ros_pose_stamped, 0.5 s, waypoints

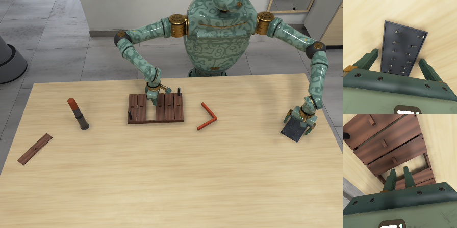R 461 -375 80, 0 0 -100, 97 -25 0, 22. L 617 377 22, 0 0 -100, -67 -74 0, 110. Base. Camera 1332 -298 1190, -58 1 -82, 3 100 -1
right_pose: {position: {x: 0.4609, y: -0.3752, z: 0.0801}, orientation: {x: 0.789, y: 0.614, z: -0.001, w: 0.001}}
right_gripper: {position: 0.0216}
left_pose: {position: {x: 0.6166, y: 0.3775, z: 0.0221}, orientation: {x: 0.934, y: -0.358, z: 0.000, w: 0.001}}
left_gripper: {position: 0.1100}
base: {forward: 0.0000, left: 0.0000, turn_left: 0.000}

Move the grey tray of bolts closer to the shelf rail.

right_pose: {position: {x: 0.4604, y: -0.3751, z: 0.0799}, orientation: {x: 0.792, y: 0.610, z: 0.001, w: -0.001}}
left_pose: {position: {x: 0.6165, y: 0.3781, z: 0.0132}, orientation: {x: 0.932, y: -0.361, z: 0.001, w: 0.002}}
base: {forward: 0.0001, left: 0.0002, turn_left: 0.000}
